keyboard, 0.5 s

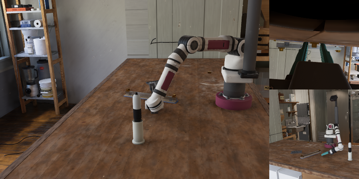R 74 503 1271, 3 41 91, -100 0 4, 28. Camera 516, -1 31 95, 100 4 0

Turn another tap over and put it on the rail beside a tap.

> r10 z3
